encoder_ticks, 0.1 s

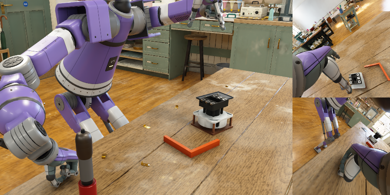R joints 37 72 -8 60 106 -101 -125, 326 -534 755, -1 0 -100, -15 99 0, 0, tips 18 40 105, 19 54 106, 7 44 63, -10 43 56. L joints 133 14 -61 103 68 -115 77, 483 -25 1133, 0 0 -100, -100 0 0, 72, tips 15 12 123, 15 -105 124, 6 -44 74, -10 -40 66. Torso joints 348. Base. Camera 888 -944 1254, -54 77 -36, 82 57 0
2473,2862,1955,2733,3249,900,628,0,18,40,105,19,54,106,7,44,63,-10,43,56,3567,2207,1351,3215,2826,738,2928,72,15,12,123,15,-105,124,6,-44,74,-10,-40,66,348,0,0,2048

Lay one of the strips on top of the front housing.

2472,2863,1955,2734,3249,901,629,0,18,43,104,19,51,105,7,44,63,-10,43,56,3567,2207,1351,3215,2826,738,2928,71,15,12,123,16,-106,124,6,-44,74,-10,-40,66,348,0,0,2048
